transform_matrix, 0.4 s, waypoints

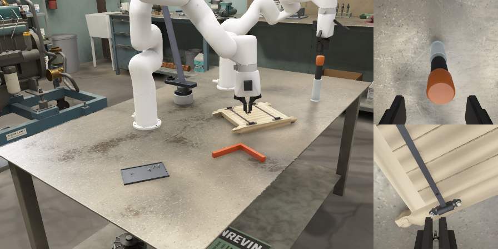R 449 -133 103, 7 -2 -100, 83 55 5, 6. L 556 384 271, 0 0 -100, -2 -100 0, 62. Camera 1088 -1303 596, -58 71 -39, 78 62 -3
right matrix: -0.546 0.835 0.072 0.449 0.836 0.549 -0.022 -0.133 -0.057 0.048 -0.997 0.103; gripper: 0.006
left matrix: 1.000 -0.018 0.000 0.556 -0.018 -1.000 -0.003 0.384 0.000 0.003 -1.000 0.271; gripper: 0.062

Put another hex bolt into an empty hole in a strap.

right matrix: -0.553 0.826 0.108 0.442 0.824 0.562 -0.072 -0.115 -0.120 0.050 -0.991 0.089; gripper: 0.000
left matrix: 1.000 -0.018 0.001 0.555 -0.018 -1.000 -0.003 0.384 0.001 0.003 -1.000 0.271
